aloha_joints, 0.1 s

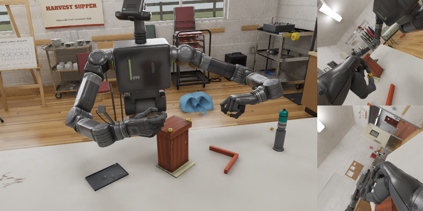R joints 52 20 -40 74 139 -50 12, 536 28 287, -49 84 26, 87 49 5, 15, tips 17 26 106, 17 69 107, 6 43 74, -10 40 66, -22 39 59. L joints 30 67 -20 86 137 -89 -90, 400 330 163, 7 -53 -84, 10 85 -52, 6, tips 18 -32 106, 19 -61 107, 6 -45 63, -10 -43 56, -22 -42 51. Torso joints 249. Base. Camera 1331 -71 654, -91 10 -40, 13 99 -5
[0.531, 1.164, -0.345, 1.493, 2.397, -1.557, -1.579, 0.06, 0.018, -0.032, 0.106, 0.019, -0.061, 0.107, 0.006, -0.045, 0.063, -0.010, -0.043, 0.056, -0.022, -0.042, 0.051, 0.903, 0.344, -0.697, 1.294, 2.422, -0.877, 0.215, 0.16, 0.017, 0.026, 0.106, 0.017, 0.069, 0.107, 0.006, 0.043, 0.074, -0.010, 0.040, 0.066, -0.022, 0.039, 0.059, 0.249, 0.000, 0.000, 0.000]

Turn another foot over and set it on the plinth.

[0.523, 1.086, -0.315, 1.536, 2.455, -1.435, -1.504, 0.00, 0.018, -0.038, 0.104, 0.019, -0.056, 0.104, 0.006, -0.044, 0.063, -0.010, -0.043, 0.055, -0.021, -0.041, 0.051, 0.849, 0.287, -0.690, 1.356, 2.417, -0.747, 0.247, 0.17, 0.017, 0.025, 0.106, 0.017, 0.069, 0.107, 0.006, 0.043, 0.074, -0.010, 0.040, 0.066, -0.021, 0.039, 0.059, 0.249, 0.000, 0.000, 0.000]
